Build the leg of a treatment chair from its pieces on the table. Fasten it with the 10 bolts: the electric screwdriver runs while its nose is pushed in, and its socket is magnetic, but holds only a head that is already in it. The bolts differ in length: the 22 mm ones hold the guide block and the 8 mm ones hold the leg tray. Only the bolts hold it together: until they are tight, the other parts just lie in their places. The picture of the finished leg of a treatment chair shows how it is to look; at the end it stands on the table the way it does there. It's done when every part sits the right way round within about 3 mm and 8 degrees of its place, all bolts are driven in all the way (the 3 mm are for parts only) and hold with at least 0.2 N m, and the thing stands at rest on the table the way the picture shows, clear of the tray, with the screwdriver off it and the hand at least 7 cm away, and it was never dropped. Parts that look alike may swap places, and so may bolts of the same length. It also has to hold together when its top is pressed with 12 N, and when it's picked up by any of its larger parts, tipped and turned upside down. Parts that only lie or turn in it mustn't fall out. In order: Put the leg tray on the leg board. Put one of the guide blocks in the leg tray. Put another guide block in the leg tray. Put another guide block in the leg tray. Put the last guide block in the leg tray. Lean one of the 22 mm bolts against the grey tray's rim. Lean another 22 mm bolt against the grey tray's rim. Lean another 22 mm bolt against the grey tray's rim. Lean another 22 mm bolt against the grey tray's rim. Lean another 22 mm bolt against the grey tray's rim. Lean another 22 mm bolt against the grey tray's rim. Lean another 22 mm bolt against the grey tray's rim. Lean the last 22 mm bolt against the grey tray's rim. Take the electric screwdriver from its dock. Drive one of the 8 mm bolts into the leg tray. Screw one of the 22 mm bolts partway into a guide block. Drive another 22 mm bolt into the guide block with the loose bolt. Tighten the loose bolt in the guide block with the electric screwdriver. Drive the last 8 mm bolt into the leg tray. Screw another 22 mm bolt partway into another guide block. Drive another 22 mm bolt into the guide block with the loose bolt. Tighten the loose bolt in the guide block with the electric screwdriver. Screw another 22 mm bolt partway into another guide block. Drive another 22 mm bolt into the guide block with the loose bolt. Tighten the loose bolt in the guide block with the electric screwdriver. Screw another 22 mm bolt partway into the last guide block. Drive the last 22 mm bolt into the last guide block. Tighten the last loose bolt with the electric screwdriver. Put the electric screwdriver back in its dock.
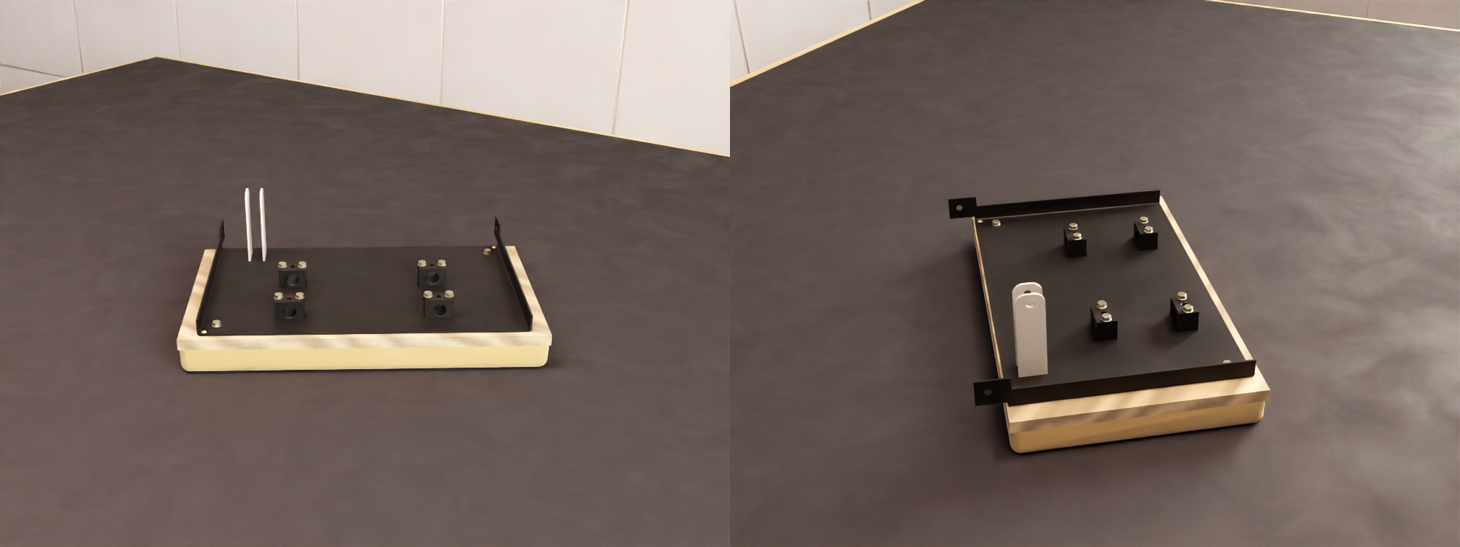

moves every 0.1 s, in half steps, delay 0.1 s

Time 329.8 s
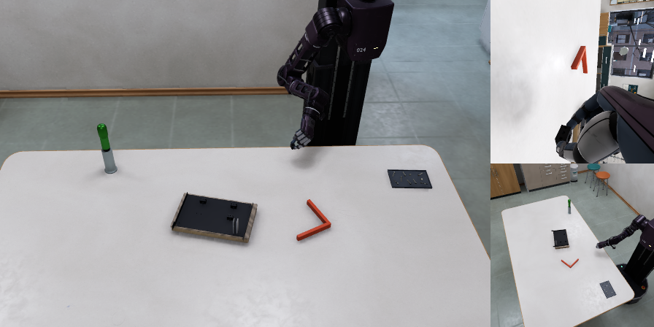C541 R547810631433572483525500403009t512525604i513555605m506537556r492535550l482534545e550793721

B505473500
B506468500
B507464499
B508458499
B509454500
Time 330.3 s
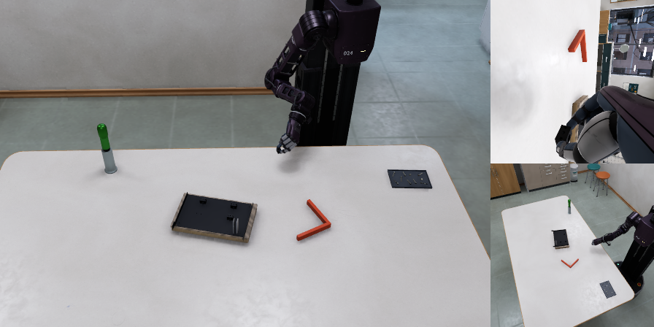C541 R532810624433572483525500403009t512525604i513555605m506537556r492535550l482534545e537793715

B510449500
B511445500
B512441499
B512439499
B513436499
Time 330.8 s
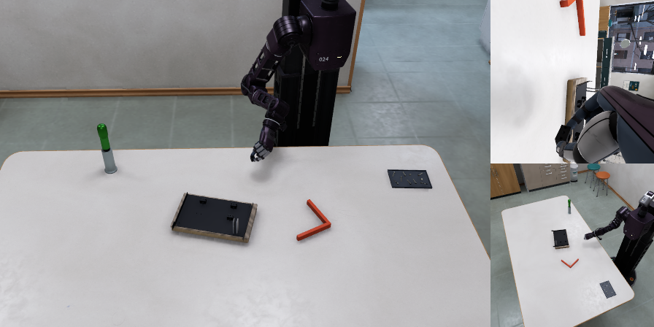C541 R506810612433572483524500403009t512525604i513555605m506537556r492535550l482534545e512793703

B513434500
B513432500
B513431500
B514431499
B514430499
